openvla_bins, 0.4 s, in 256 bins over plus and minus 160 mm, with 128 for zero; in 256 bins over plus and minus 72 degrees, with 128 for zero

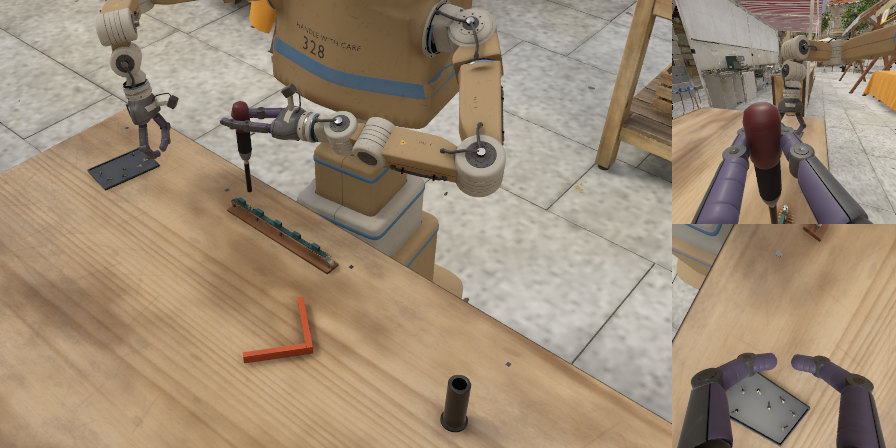R -408 -164 1826, 21 84 50, -26 54 -80, 14, tips 0 -15 130, 0 15 131. L -195 -228 1607, -90 -22 39, 44 -62 65, 12, tips 0 -8 150, 0 -37 157. Base. Camera 1178, -1 -74 -67

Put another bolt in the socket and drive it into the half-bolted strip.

84 115 154 142 105 132 28 128 128 128 128 128 128 128 128 128 128 128 128 0 128 129 129 128 128 129 128 128 128
